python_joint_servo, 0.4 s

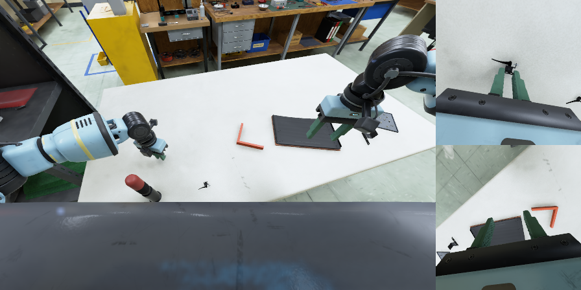R joints 137 63 -116 119 -80 83 -121, 417 -311 1021, 0 0 -100, 11 99 0, 59. L joints 83 48 -86 99 70 -75 35, 471 255 798, 1 -4 -100, -29 -96 4, 17. Torso joints 458. Base. Head 0 56. Camera 153 0 1362, 56 0 -83, 0 -100 0
right.servo_j([2.391, 1.101, -2.025, 2.075, -1.403, 1.442, -2.113])
right.gripper.move(0.059)
left.servo_j([1.445, 0.843, -1.499, 1.725, 1.219, -1.304, 0.618])
left.gripper.move(0.017)
torso.move(0.458)
base.move(0.000, 0.000, 0.000)
head.move(-0.001, 0.978)

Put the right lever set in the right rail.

right.servo_j([2.392, 1.101, -2.024, 2.075, -1.402, 1.443, -2.113])
left.servo_j([1.543, 0.887, -1.473, 1.817, 1.299, -1.401, 0.644])
left.gripper.move(0.014)
